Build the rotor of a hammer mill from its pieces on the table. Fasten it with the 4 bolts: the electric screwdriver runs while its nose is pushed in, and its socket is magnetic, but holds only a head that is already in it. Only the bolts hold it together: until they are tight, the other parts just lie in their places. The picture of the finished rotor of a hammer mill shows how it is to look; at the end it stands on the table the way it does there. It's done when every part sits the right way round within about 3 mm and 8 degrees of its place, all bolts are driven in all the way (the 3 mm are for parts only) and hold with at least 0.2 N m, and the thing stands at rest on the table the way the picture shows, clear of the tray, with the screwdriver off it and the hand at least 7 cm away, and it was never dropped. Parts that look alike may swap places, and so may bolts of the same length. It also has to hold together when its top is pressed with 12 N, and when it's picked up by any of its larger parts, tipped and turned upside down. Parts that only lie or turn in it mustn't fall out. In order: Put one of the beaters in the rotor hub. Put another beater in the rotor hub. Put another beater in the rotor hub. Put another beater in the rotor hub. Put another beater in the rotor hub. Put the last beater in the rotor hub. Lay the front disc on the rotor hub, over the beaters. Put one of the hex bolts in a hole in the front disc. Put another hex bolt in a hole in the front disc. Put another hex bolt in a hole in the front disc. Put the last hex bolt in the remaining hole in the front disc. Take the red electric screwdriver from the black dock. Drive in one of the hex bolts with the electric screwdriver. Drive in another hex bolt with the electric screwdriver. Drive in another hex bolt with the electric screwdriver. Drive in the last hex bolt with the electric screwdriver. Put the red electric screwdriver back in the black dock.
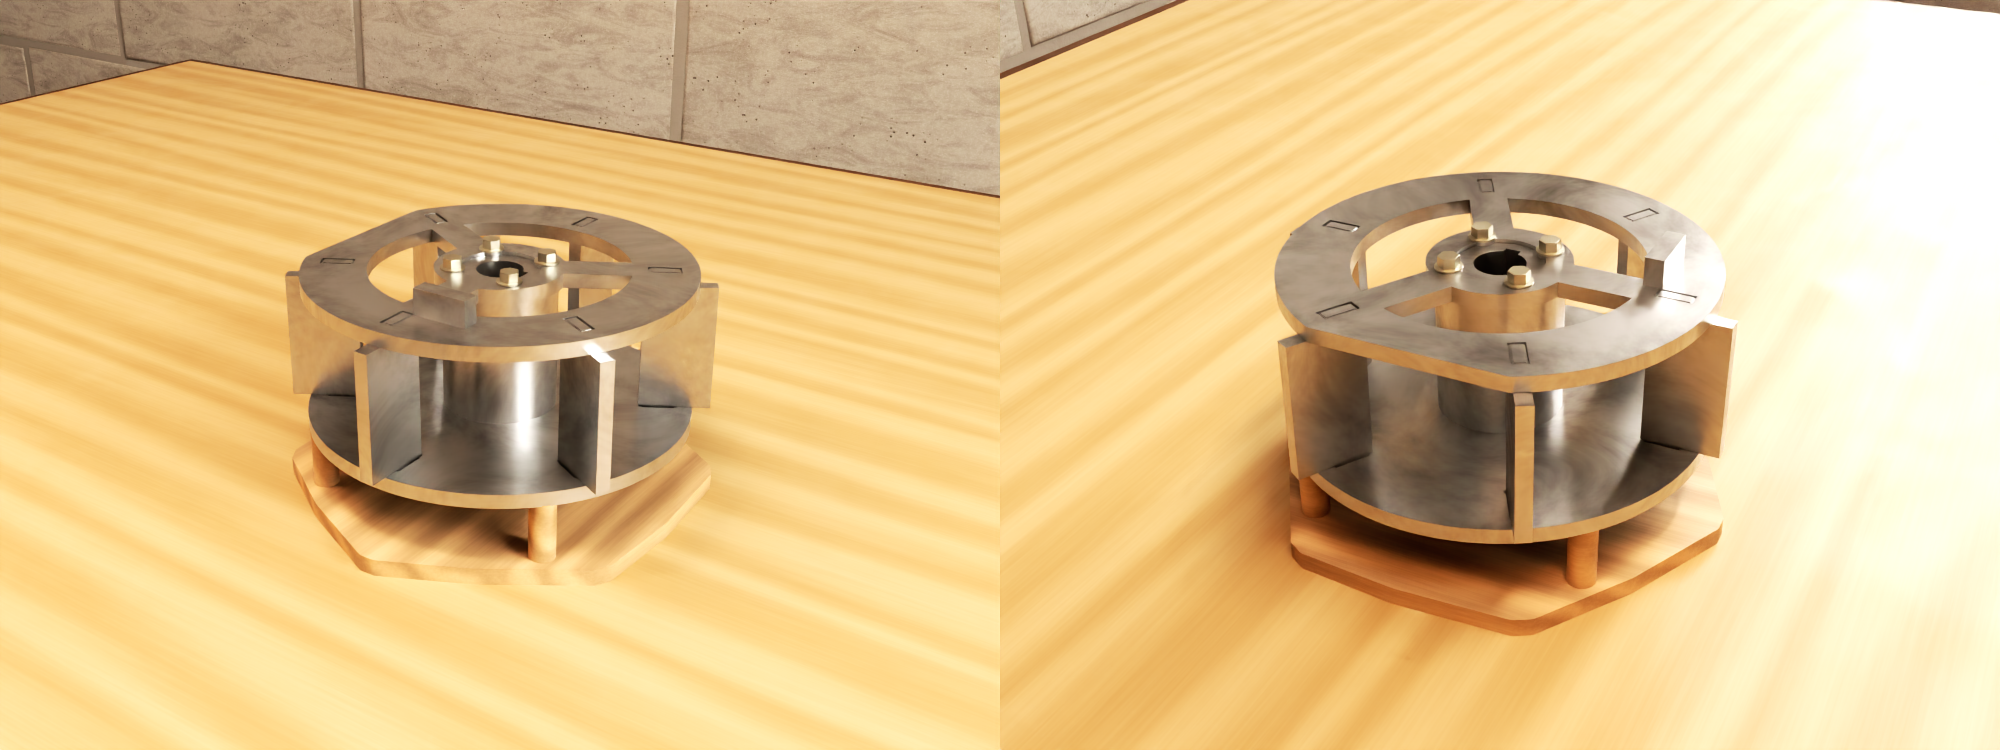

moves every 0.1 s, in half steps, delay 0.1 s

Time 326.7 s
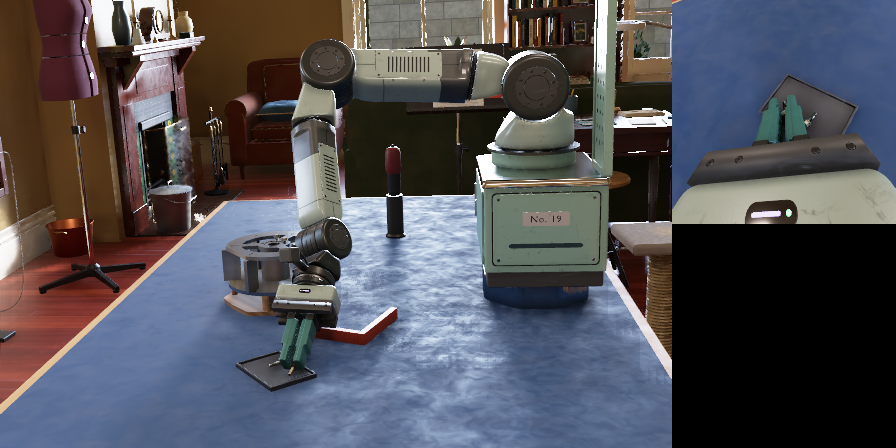C514 R478626546477557421404500528011e496527640

R496456519508502498500
R490446545515504495500
R485446571519504494500
R484456586523504491500
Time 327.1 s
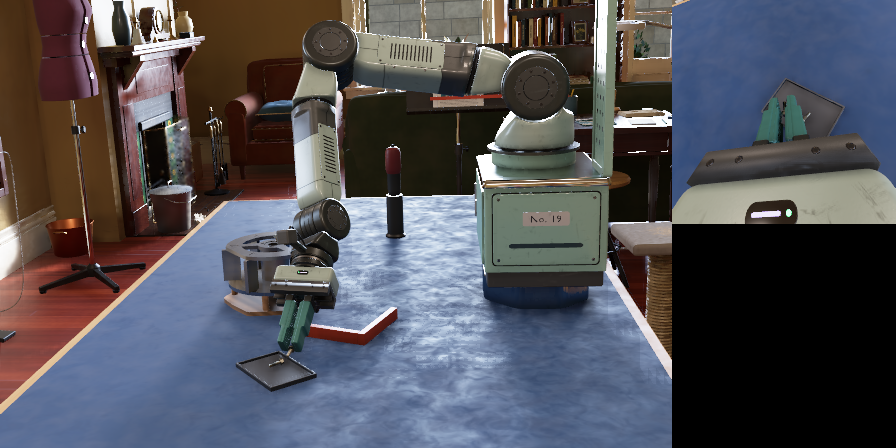C514 R476617552477563426405500530011e499512643

R483464596523504491500
R480468601524504490500
R479470605525504492500
R479472605526504490500
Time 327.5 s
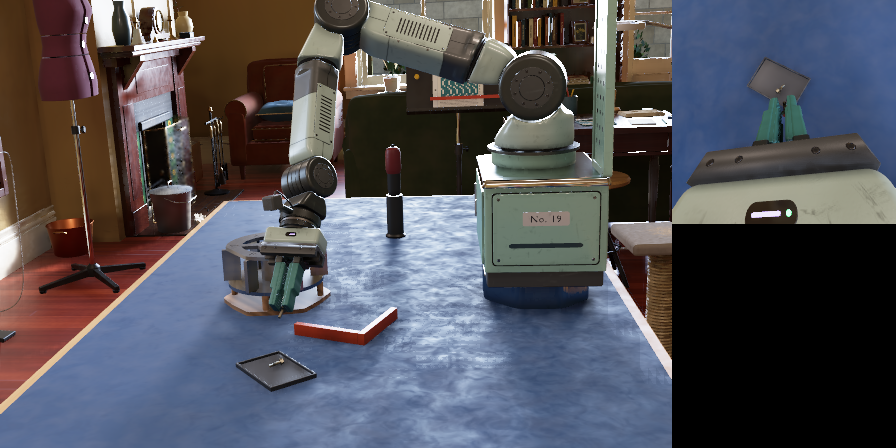C514 R472610572479576438406500533011e506499655

R478470603530506489500
R477466599536508486500
R482460601543510482500e532438487
R486456604549510479500
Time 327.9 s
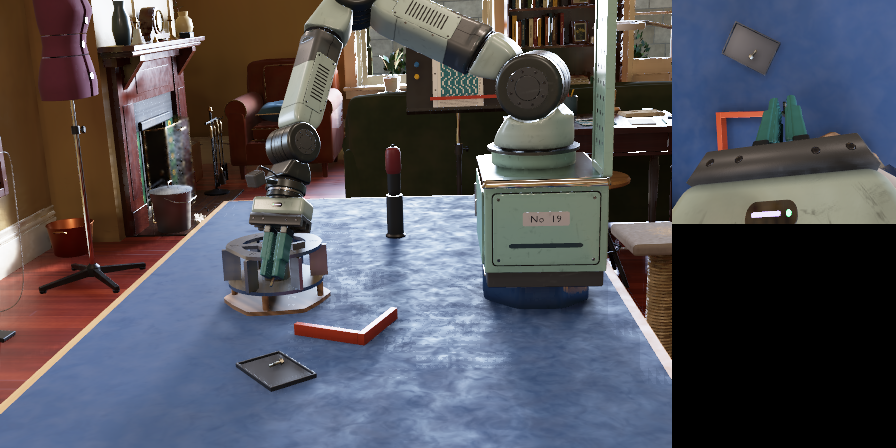C514 R467603593483589458407500537011e513488658

R490460609547510479500
R492470610539510481500
R494484610533510482500
R499498595527508486500
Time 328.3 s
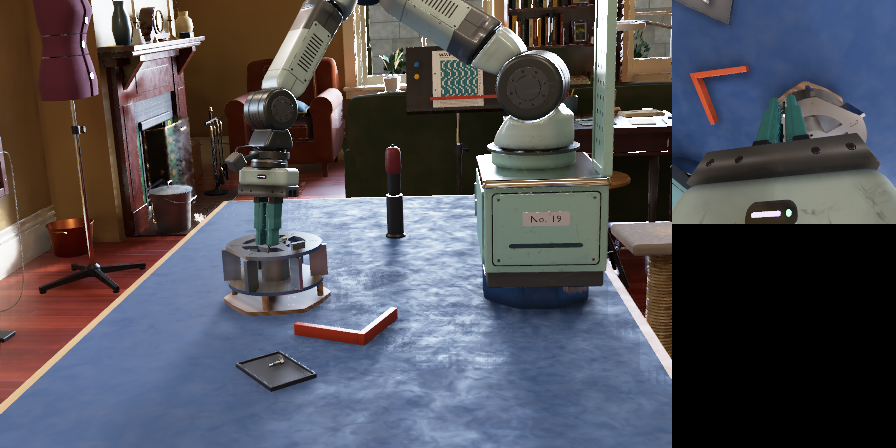C514 R465596615494599487410500544011e517481655

R500510572522504489500e493506495
R500520543517502492500
R501518520511502495500
R499510506
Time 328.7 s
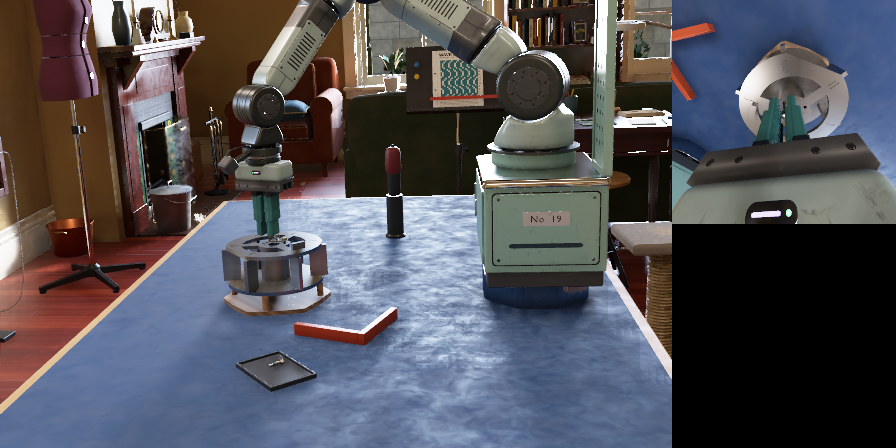C514 R465598628501600502412500547011e516482654

hold
hold
hold
hold
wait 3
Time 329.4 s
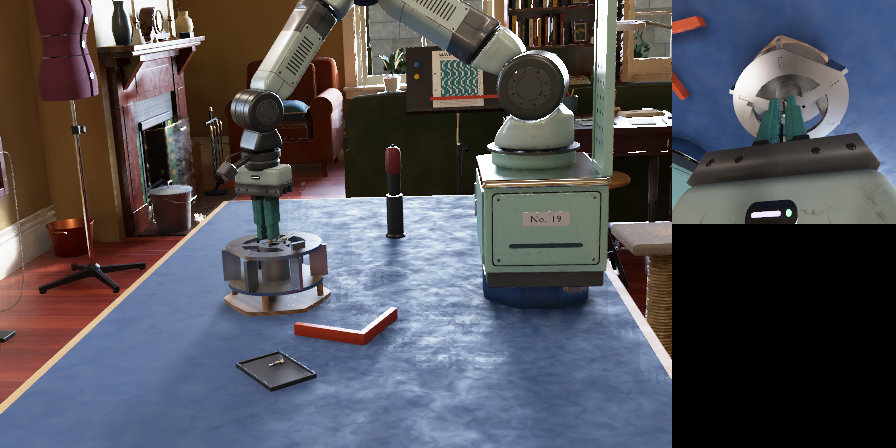C514 R465599628501600503412500547011e515482653

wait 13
R500502500
R500504500
R500506498
R500506500
R500506500
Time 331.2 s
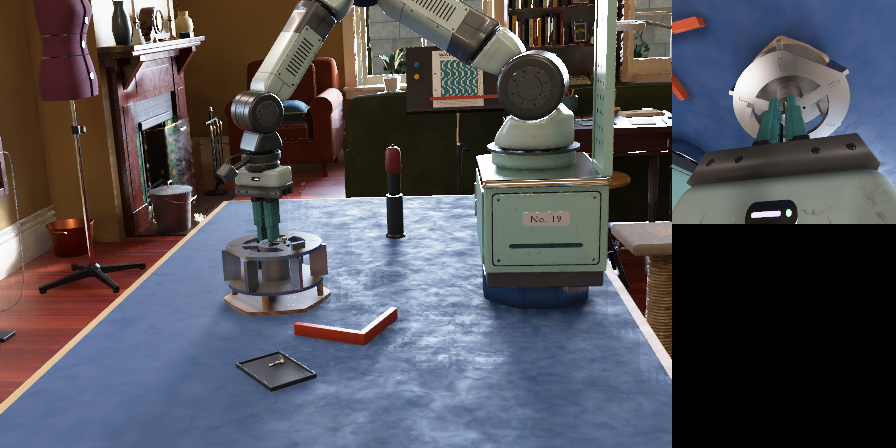C514 R465600628501600503412500547011e515483653

R501506504
hold
R502504502503500497500
R502502502511500493500
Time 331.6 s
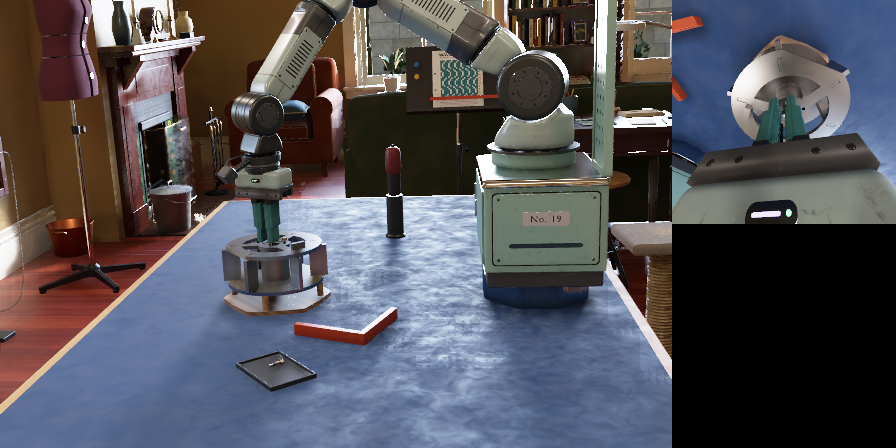C514 R465600629502600504412500547011e515483653

R502502502522500487500
R500504502529500483500
R500504500532500480500e470530447
R502504498531500483500
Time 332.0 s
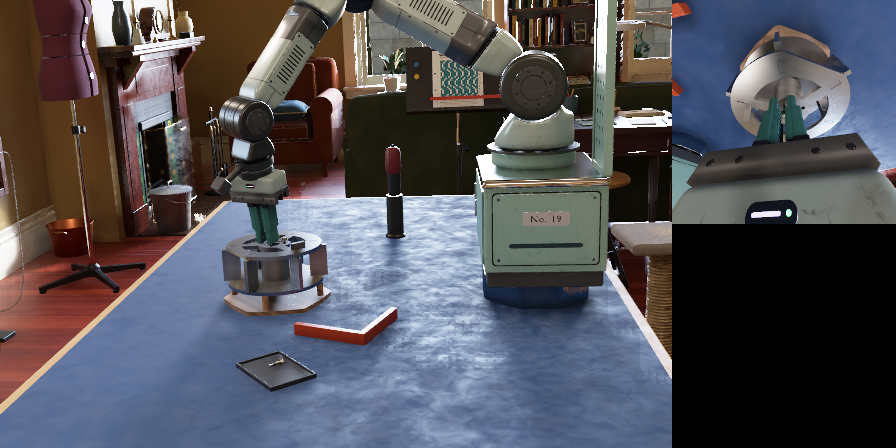C514 R465601628511597521412500547011e510487643

R502502500522500489500
hold
hold
hold
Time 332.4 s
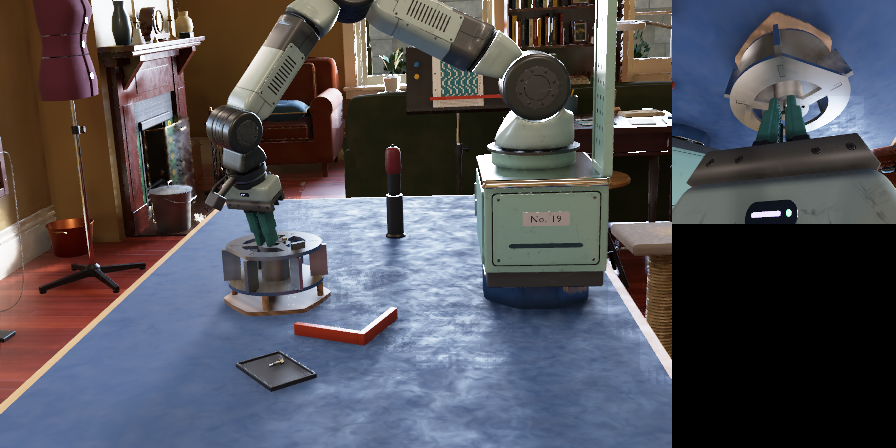C514 R465601628515594530411499546011e508490638

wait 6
R502502500502500498500
R502506500505500495500
R500508500507502494500
R500510502507502496500
R500508502505500497500
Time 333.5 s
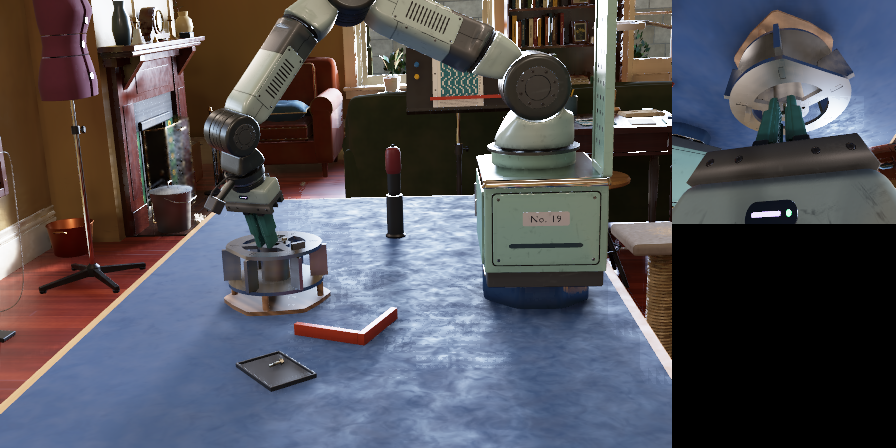C514 R464602628518593533412500547011e507492636

R500508500503500497515
R500504500502500498506
hold
hold
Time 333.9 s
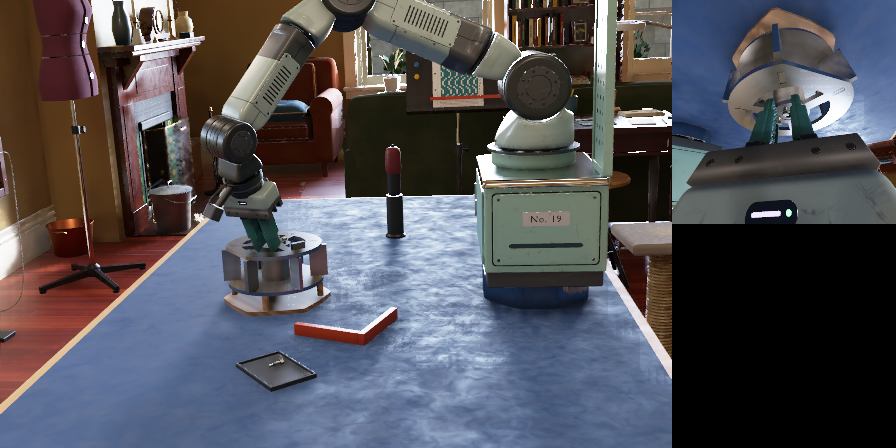C514 R464603628519591535412501547023e506494635

hold
R500500500
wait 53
R500488498
R497470495497500503500
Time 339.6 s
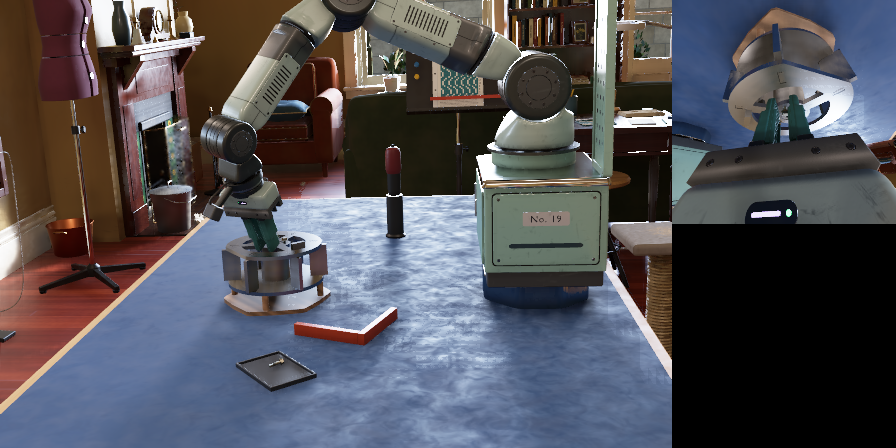C514 R464602628519591535412501547017e506493635

R494458481484502510500
R492456465466502520505
R492470446453504527500e541448563
R495496433445504531500
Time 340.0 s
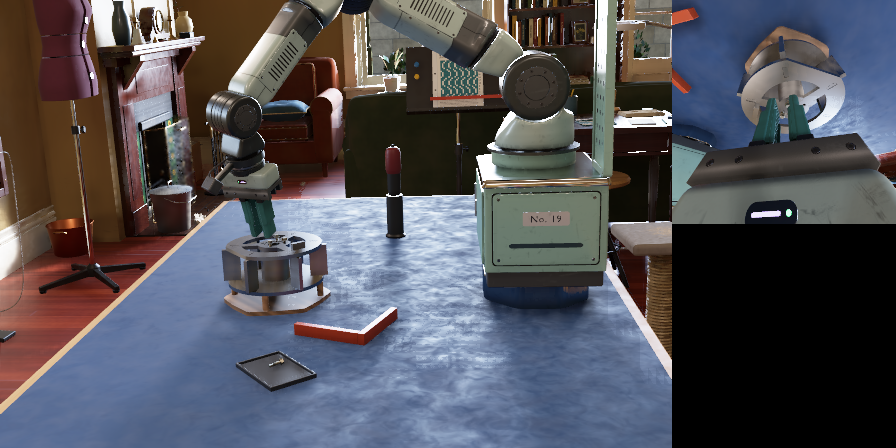C514 R463594621508598515412500548022e512484643

R497518423443506531500e523482548
R497526415442506534500e514488527
R495528413444508535500
R491530414446512535505
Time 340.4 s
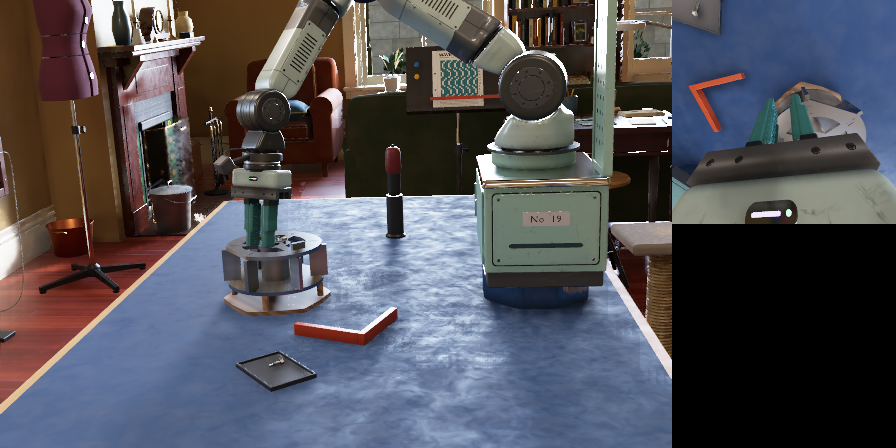C514 R462599604485596476415500552022e515481650

R489532416454514531500
R492534418460516530500
R497534415463520529500e464548475
R503536413465524526500e460554458
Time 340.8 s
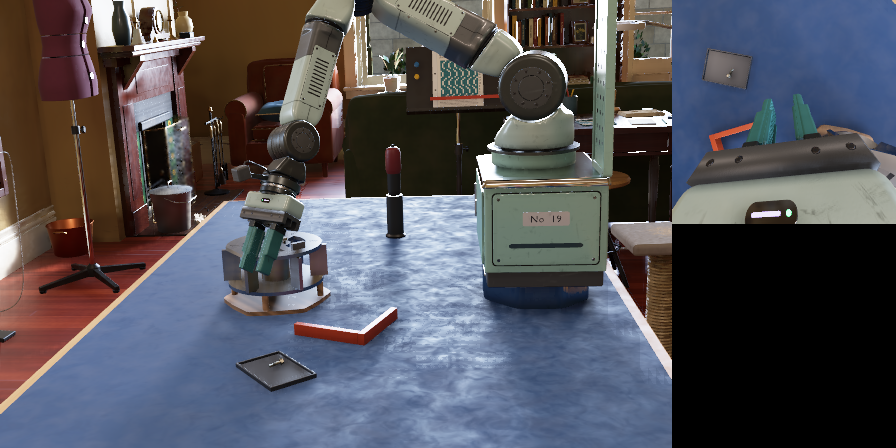C514 R461605587462579452421500562027e510489649

R508538410473526525500
R515538404478530521504
R525538402484534520500
R529534409489538517500
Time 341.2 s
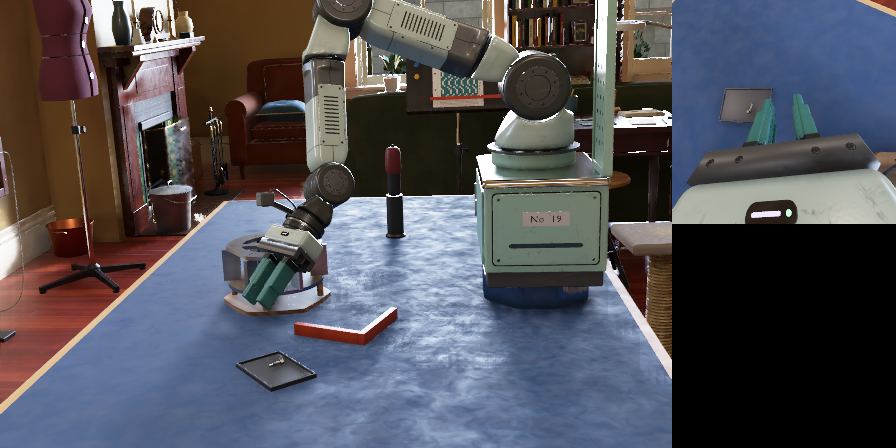C514 R464612568441564450436501577031e503501631

R533532419494536512497
R534532431495536507500
R526530453497528505500
R517526476499520504500
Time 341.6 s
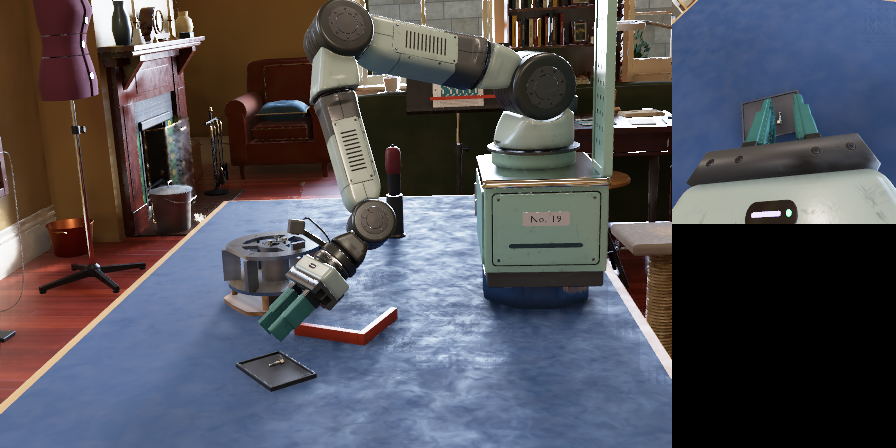C514 R470619554427558464456500590028e502512611

R508516490500512502500
hold
R500502498
hold
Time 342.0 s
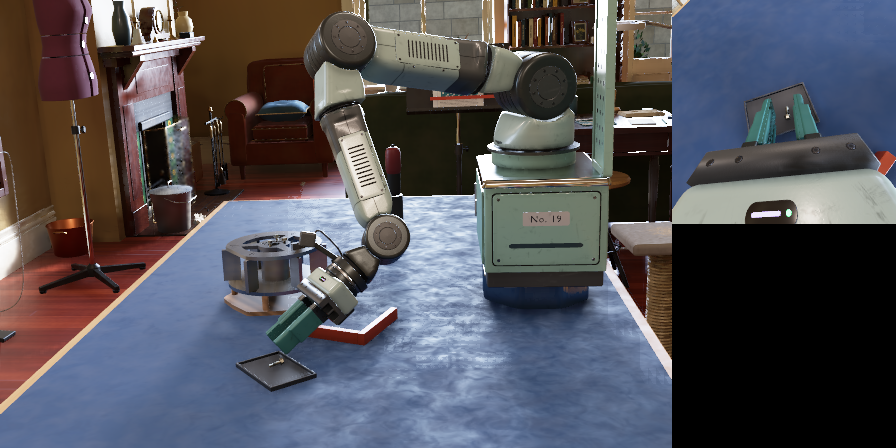C514 R471621553425557468461500592028e502515608

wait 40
R500500500500500500489
R500504500e503500493
R500508500
R500514500
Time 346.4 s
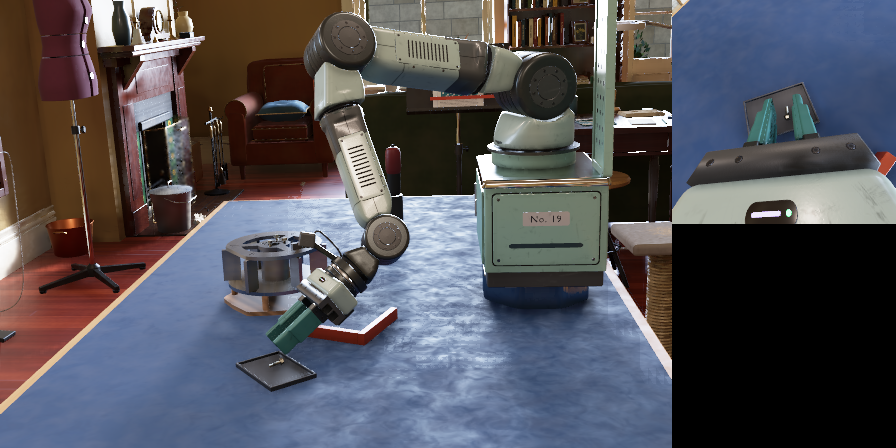C514 R471621553425557468461500592017e502515607

R500520502500502500500
R500520502
R500518500
R498512500
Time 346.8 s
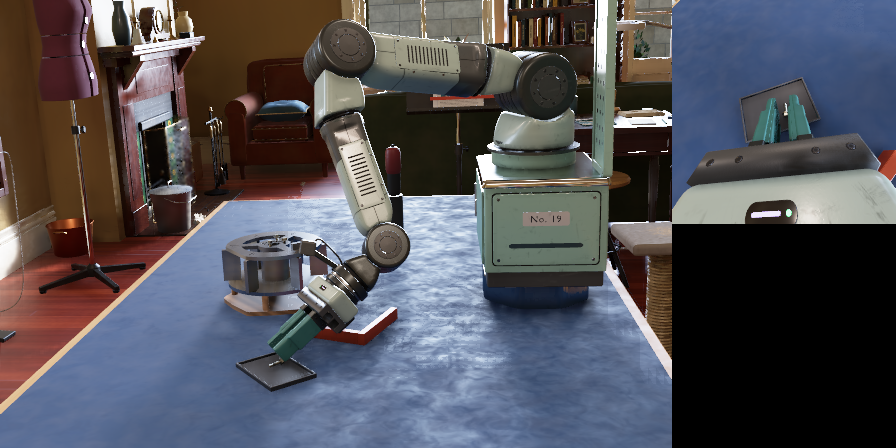C514 R471625553424557469462500592017e501519606

R500510500
R500506502
R500506502
hold
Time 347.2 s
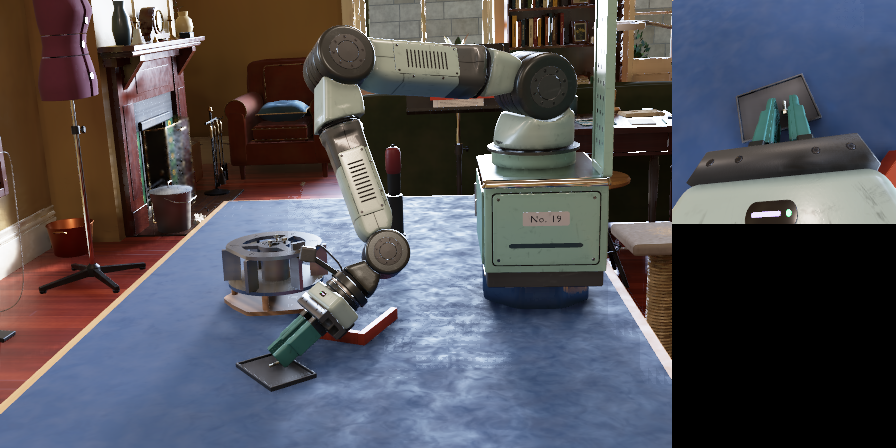C514 R471627553424557469462500592017e501521606

hold
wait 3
R500502500500500500483
hold
hold
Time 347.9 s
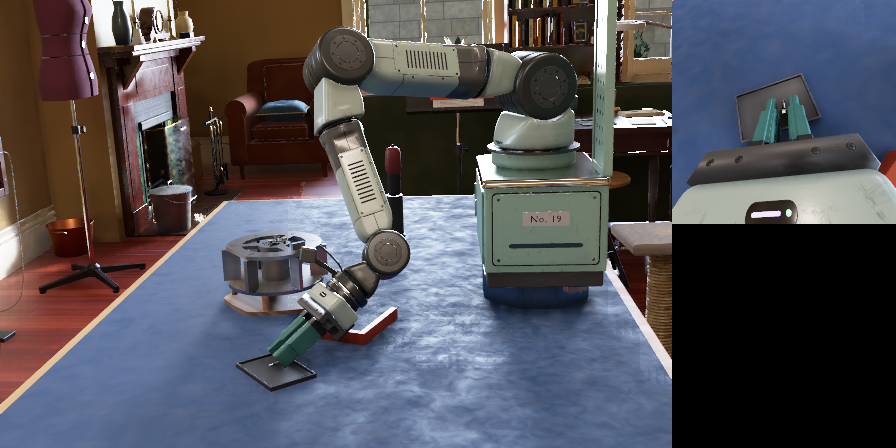C514 R471627554424557468462500592011e501521606

hold
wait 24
R500490502
R498472502502498498500
R492452512503490493500
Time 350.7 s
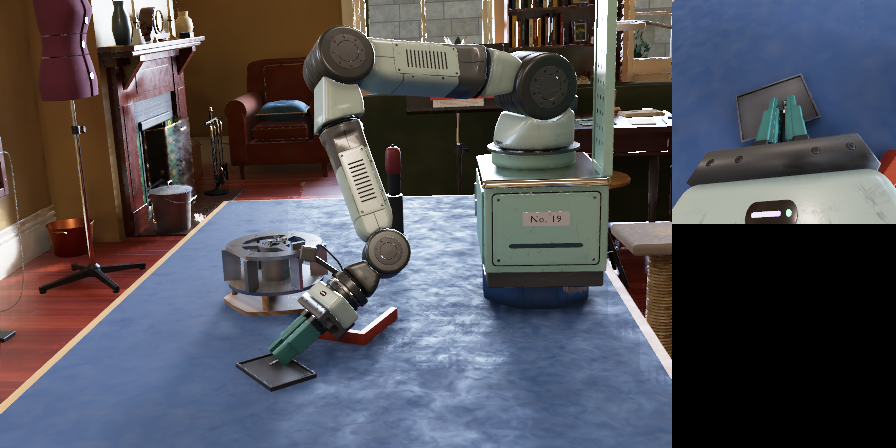C514 R471624554425557468461500592011e501518607

R488442529507478484500
R478444550510470479500
R467452565513466477500
R466462575517466476500
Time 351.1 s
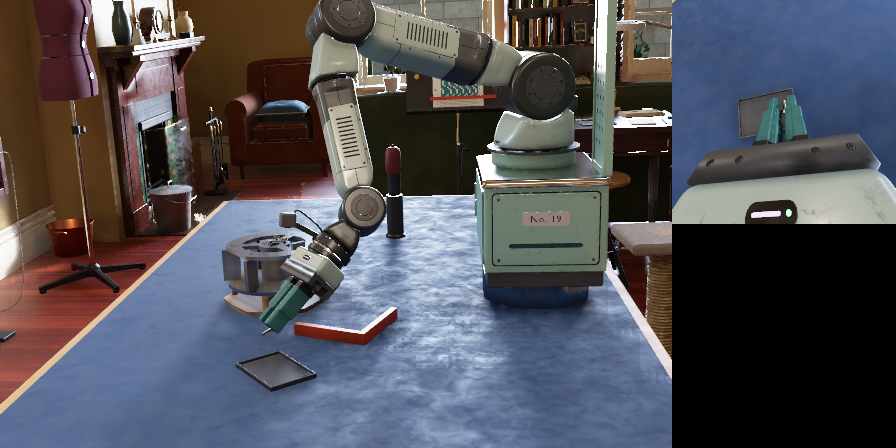C514 R467614562439568460445500583011e504500622

R468464583519468475500
R476464592519470477500
R487462595521470477500
R499462597522472479500
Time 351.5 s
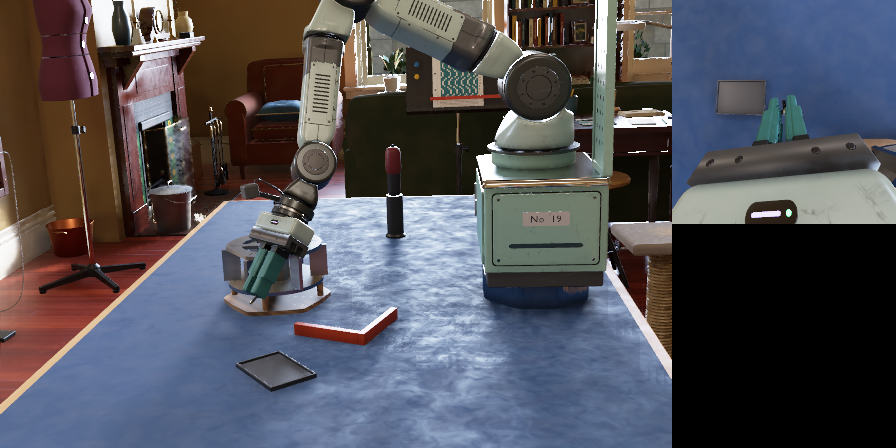C514 R461606581461582459428499569011e510487638

R509462594524476478500
R512466592524480480500
R512466592524482480500e531464518
R509472594525484482500
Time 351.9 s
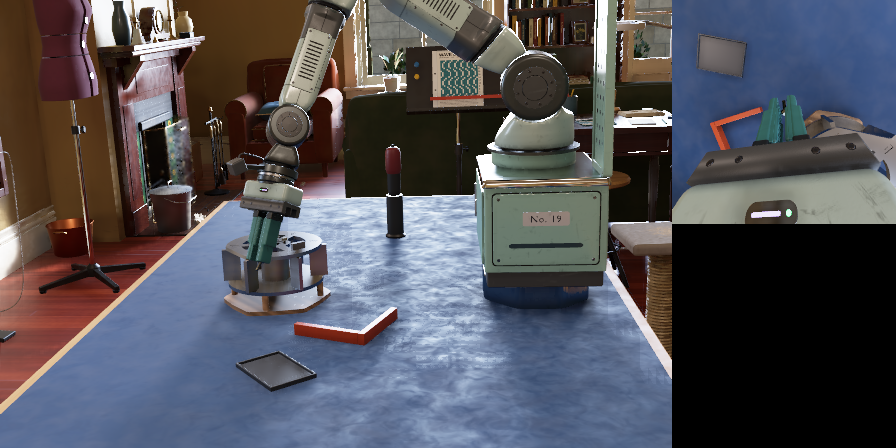C514 R463599600478593469418500557011e517478644

R503474602527486482500
R497480603527490484500
R491486605527492484500
R489498595527494486500e491508498
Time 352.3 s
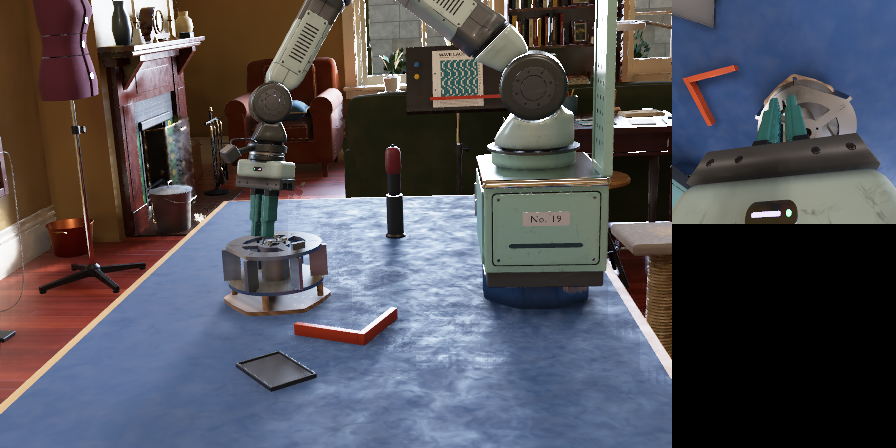C514 R463594621491599486413499550011e520475645

R488508585526494486500
R493518559522496489500
R496524536516498490500
R497518515511500495500
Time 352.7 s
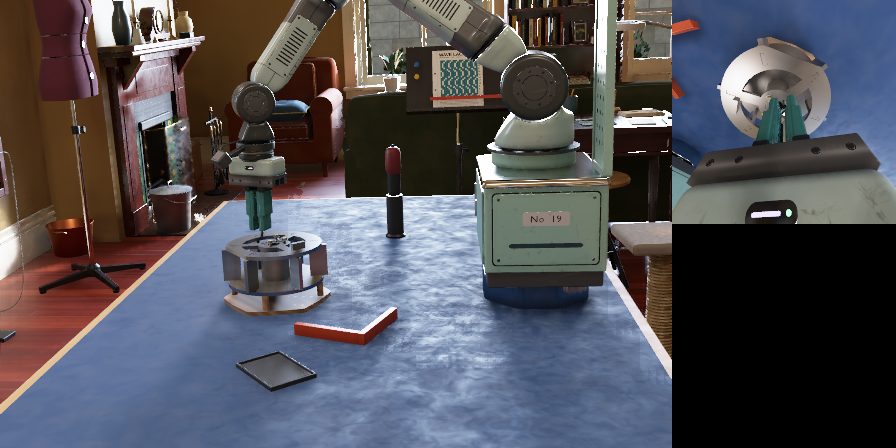C514 R461597634500600501412499547011e516479643

R499510506
hold
hold
hold
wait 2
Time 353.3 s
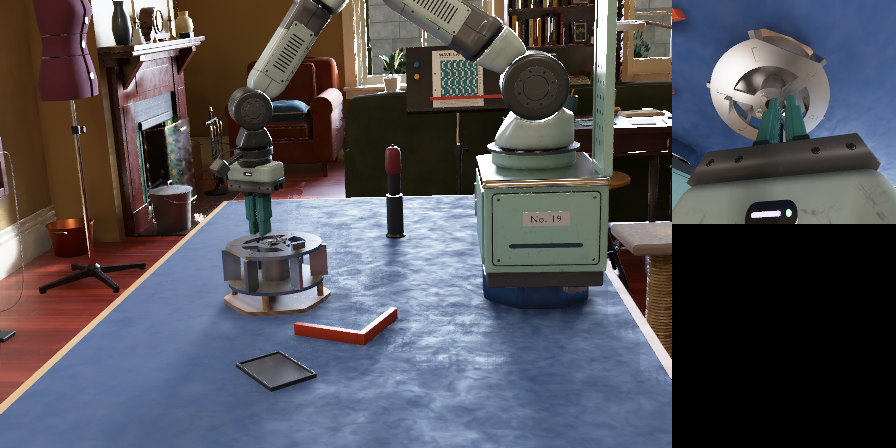C514 R461598635500600504412499547011e515480642

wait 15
R502502502
R502504502
R500504502
R500504500
R500506500500500502500
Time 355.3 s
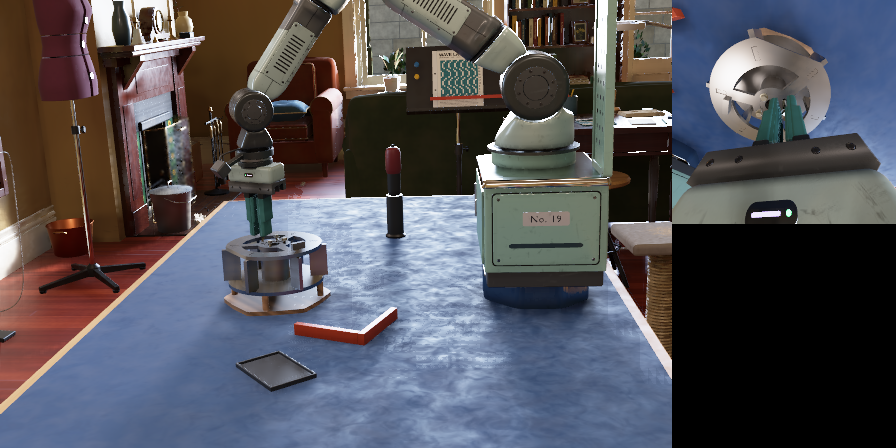C514 R461599635500600504412499547011e515480642

hold
R500504500
R502504502502500498500
R502504502507500496500
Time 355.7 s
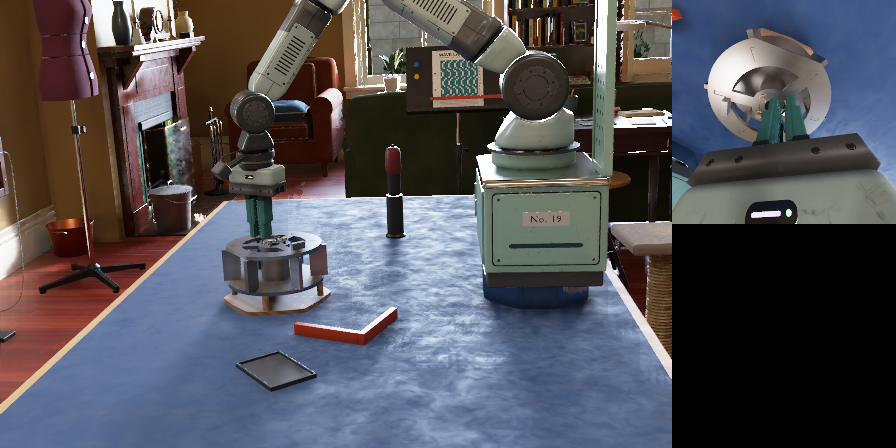C514 R461600635500600504412498547011e515480642

R502504500514500491500
R500504498524500486500
R499504496531502483500
R499504496533500482500
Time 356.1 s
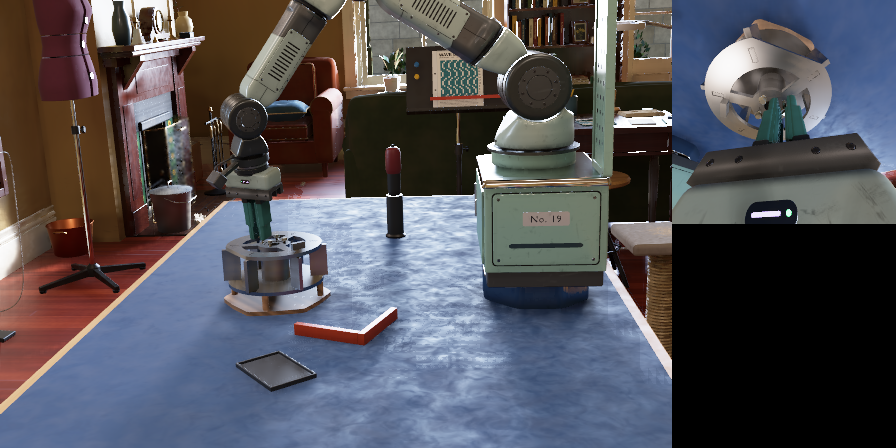C514 R461600635508598519412498547011e512484632

R500504498527500486500
R502502498515500493500
hold
hold
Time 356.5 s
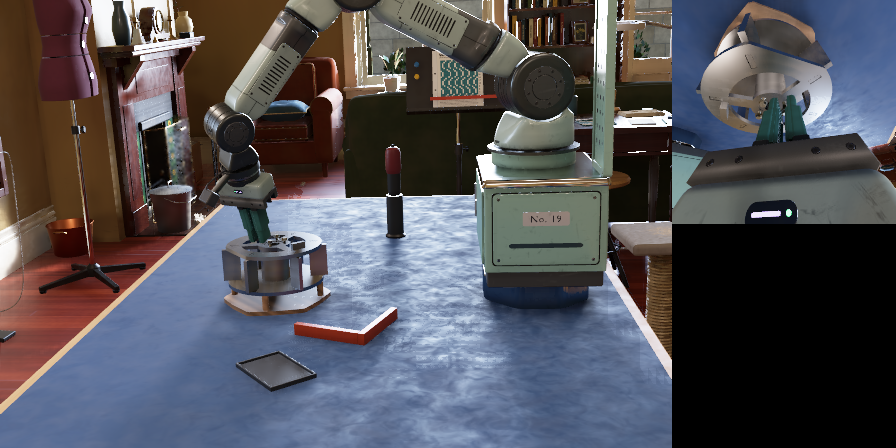C514 R461601635514594531412497547011e510488625

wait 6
R502502500500500498500
R500504498503500495500
R499504496507500494500
R499504496509500496500
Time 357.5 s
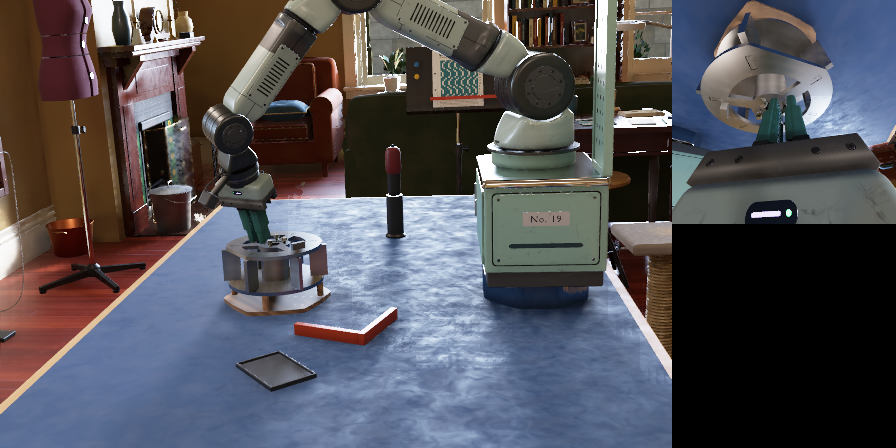C514 R460601634516593534412498547011e509490623

R502502498507500496515
R502502498503500497506
hold
hold
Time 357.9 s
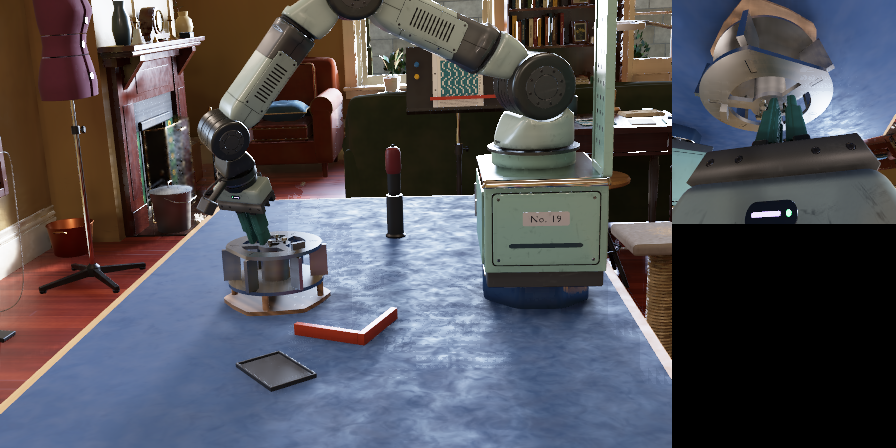C514 R461602634517591538412498547017e508491621

hold
hold
hold
hold
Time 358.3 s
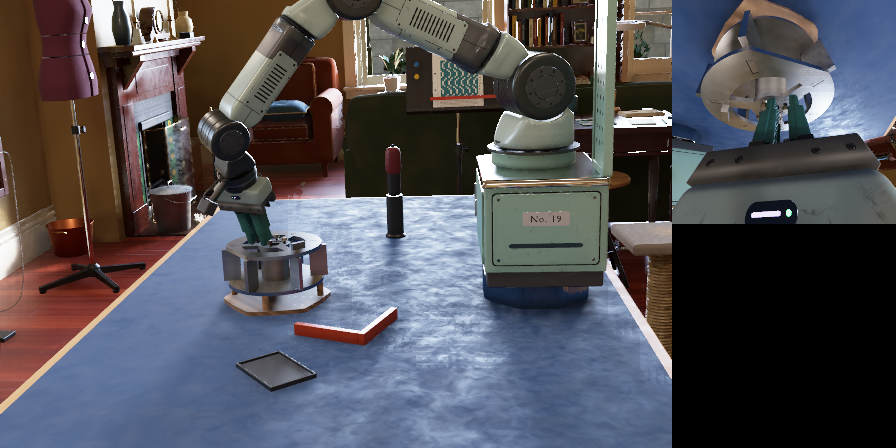C514 R461602634517591537412498547017e508491621

hold
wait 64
R498488500
R498472498498502500500
R507454511497506503500
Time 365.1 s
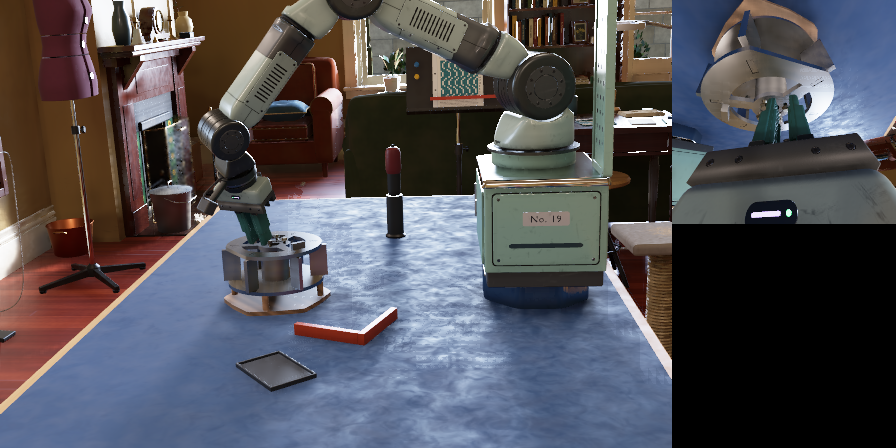C514 R460600634517591537412498547017e509489622

R521444530495510503505
R535448554493512504500e535442547
R545462570493512504509
R551478581493512504500
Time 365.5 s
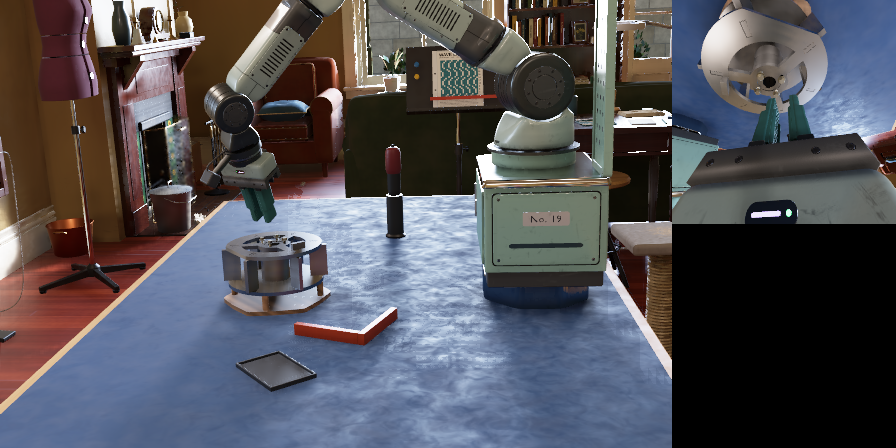C514 R465590642517593532415498553026e516478630

R554486584493514504507
R552488587495512503500
R551488589495512503507
R550488593493512504500e536474560
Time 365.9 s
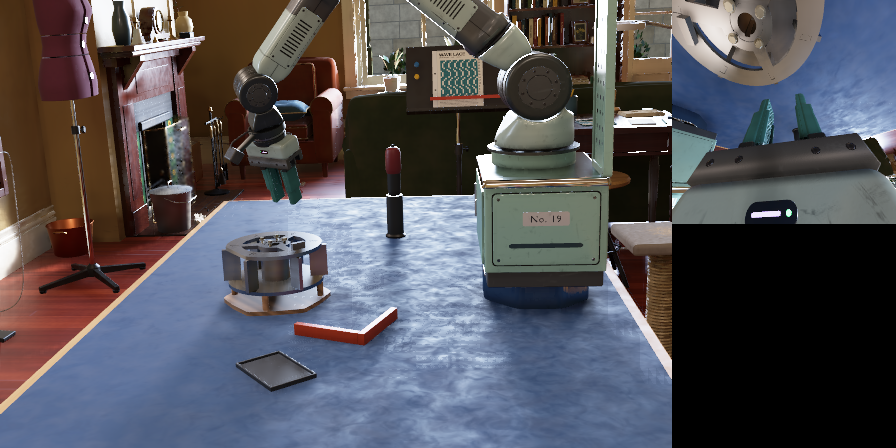C514 R476587659517595526420498560039e523471640

R547490592493512504507
R546490594495512505500
R542488595495512505508
R537484592493512506500
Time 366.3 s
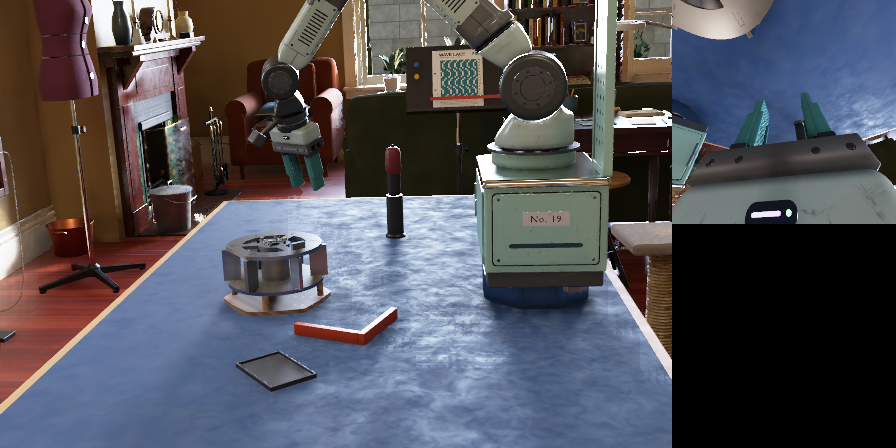C514 R485585679516597520426498567053e529467652

R536476594491512506503e540488561
R536474588494512508500
R542476587494512508500
R548478584494512508500
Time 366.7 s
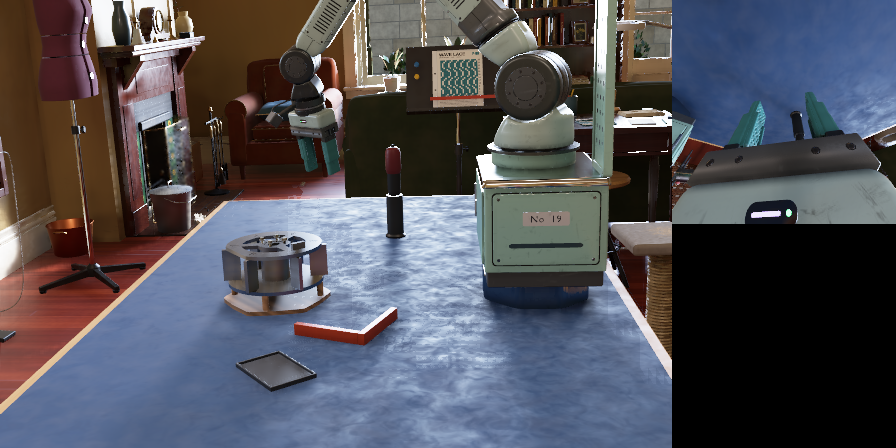C514 R492580698513598513432499573058e537465663

R553478582493510506500
R561478579493510506500
R567480571494508508500
R574484573495508507500e556490539
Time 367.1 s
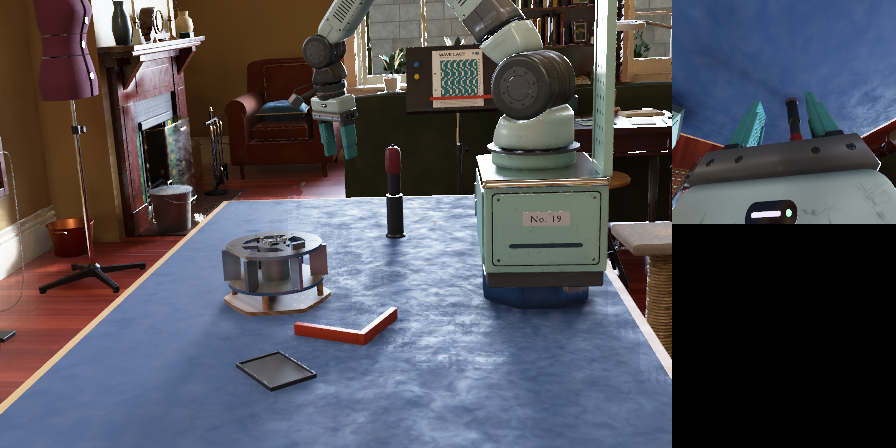C514 R503575714509599507438500578058e546463671

R576490573495508507500
R577496571495508505500
R576502565495508507500
R572514555495506507500
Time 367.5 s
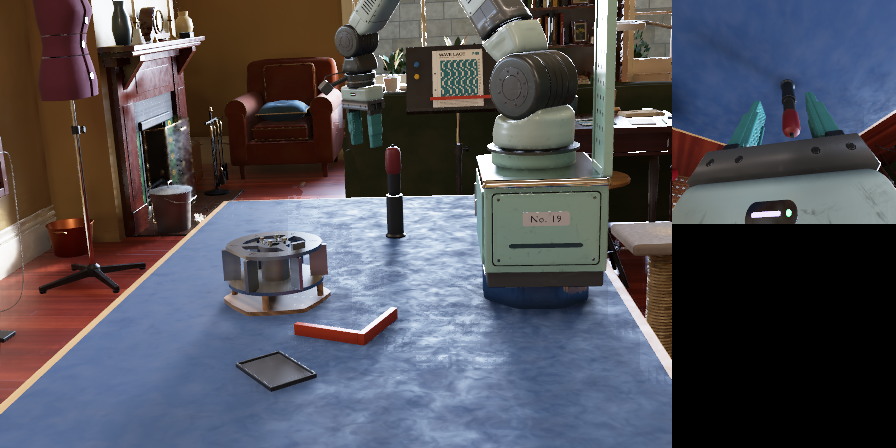C514 R519574729504600503442500581058e556463679

R564524545495506505500
R541530528497504503500
R522528516498504502500
R507520505
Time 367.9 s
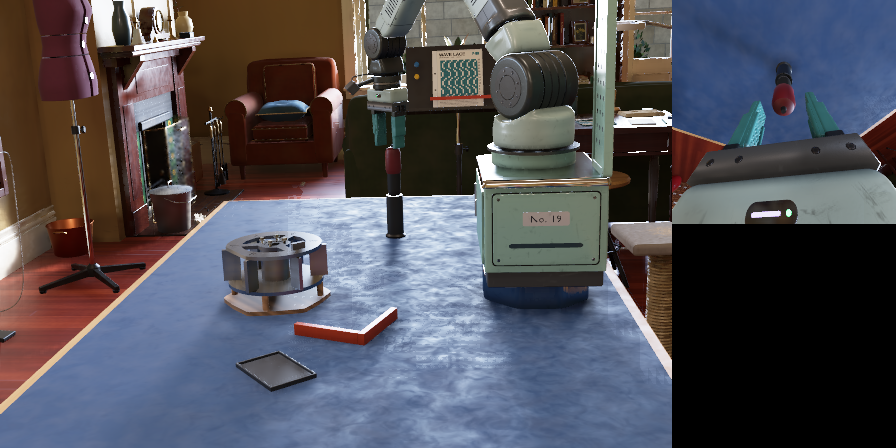C514 R530579738501600500445500584058e561466686

R502508502
hold
hold
hold
